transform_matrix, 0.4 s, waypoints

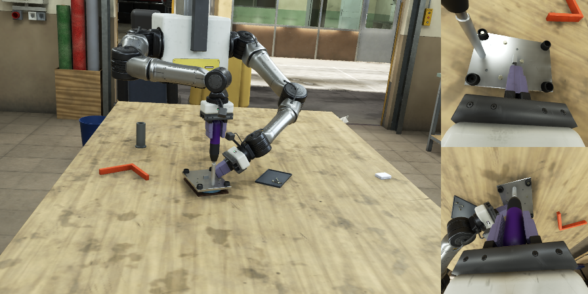R 614 -120 213, -1 1 -100, -5 -100 -1, 32. L 550 -74 51, -3 -85 -53, -100 4 0, 0. Base. Camera 1943 -690 633, -87 39 -31, 39 92 6
right matrix: 0.999 -0.045 -0.008 0.614 -0.045 -0.999 0.008 -0.120 -0.008 -0.008 -1.000 0.213; gripper: 0.032
left matrix: -0.021 -0.999 -0.029 0.550 -0.526 0.036 -0.850 -0.074 0.850 -0.003 -0.527 0.051; gripper: 0.000
base: 0.000 0.000 0.000

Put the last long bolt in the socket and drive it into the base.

right matrix: 0.999 -0.046 -0.003 0.613 -0.046 -0.999 0.009 -0.121 -0.003 -0.009 -1.000 0.207; gripper: 0.000
left matrix: -0.019 -0.999 -0.031 0.548 -0.530 0.036 -0.847 -0.073 0.848 0.000 -0.531 0.048; gripper: 0.003
